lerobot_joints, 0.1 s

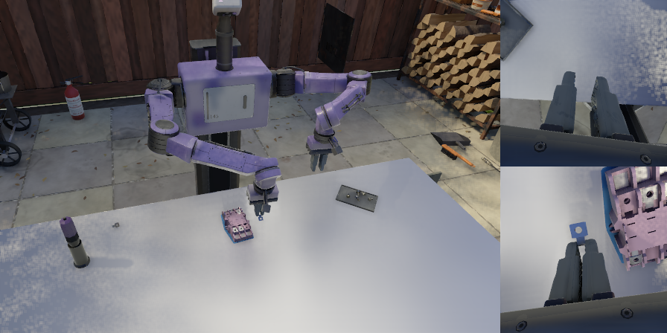R joints 92 11 79 75 -46 -102 -83, 500 13 65, -15 0 -99, -4 -100 1, 7. L joints 107 67 81 120 62 112 10, 429 250 161, 0 0 -100, -11 -99 0, 20. Torso joints 663. Base. Camera 1320 -309 958, -74 25 -62, 29 96 4
{"right_j1.pos": 92.2, "right_j2.pos": 10.5, "right_j3.pos": 79.0, "right_j4.pos": 75.1, "right_j5.pos": -45.7, "right_j6.pos": -101.8, "right_j7.pos": -83.0, "right_grip.pos": 7, "left_j1.pos": 106.7, "left_j2.pos": 66.8, "left_j3.pos": 80.6, "left_j4.pos": 120.3, "left_j5.pos": 62.3, "left_j6.pos": 112.0, "left_j7.pos": 10.1, "left_grip.pos": 21, "t1.pos": 663.4, "forward.pos": 0.0, "left.pos": 0.0, "turn_left.pos": 0.0}

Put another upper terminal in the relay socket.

{"right_j1.pos": 93.3, "right_j2.pos": 16.5, "right_j3.pos": 79.0, "right_j4.pos": 77.4, "right_j5.pos": -41.4, "right_j6.pos": -107.0, "right_j7.pos": -89.6, "right_grip.pos": 0, "left_j1.pos": 106.8, "left_j2.pos": 66.7, "left_j3.pos": 80.6, "left_j4.pos": 120.2, "left_j5.pos": 62.3, "left_j6.pos": 112.1, "left_j7.pos": 10.0, "left_grip.pos": 21, "t1.pos": 662.8, "forward.pos": 0.0, "left.pos": 0.0, "turn_left.pos": 0.0}
